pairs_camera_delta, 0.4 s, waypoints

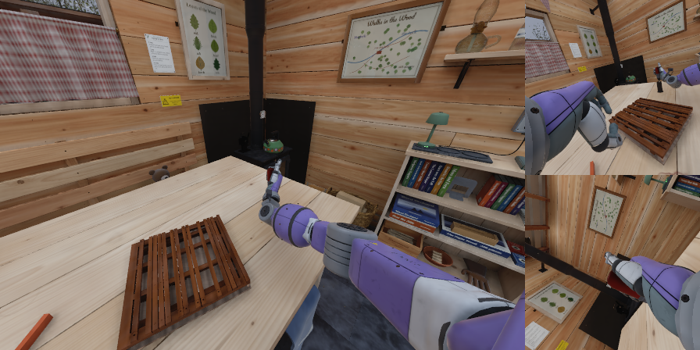R 4 -28 751, -58 -62 52, 80 -36 48, 0, tips 65 96 79, 22 53 88, 5 48 82, -12 46 76. L -411 213 234, 37 54 76, 5 81 -59, 11, tips 17 -28 106, 18 -66 107, 7 -44 74, -10 -40 65. Base. Head -28 28. Camera 531, 0 -88 -47

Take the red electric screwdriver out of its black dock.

R: position x=+0 y=-61 z=-33 rotation rx=-0.5 ry=+0.5 rz=-0.7 thumb thumb_x=-1 thumb_y=+1 thumb_z=+0 index index_x=+0 index_y=-2 index_z=-5 middle middle_x=+0 middle_y=-1 middle_z=-6 ring ring_x=+0 ring_y=-1 ring_z=-4 | L: position x=+0 y=+1 z=+0 grip=+1 thumb thumb_x=+0 thumb_y=+0 thumb_z=+0 middle middle_x=+0 middle_y=+0 middle_z=+0 ring ring_x=+0 ring_y=+0 ring_z=-1 | base forward=+0 left=+0 turn_left=+0.0 | head pan=+0.1 tilt=+0.0
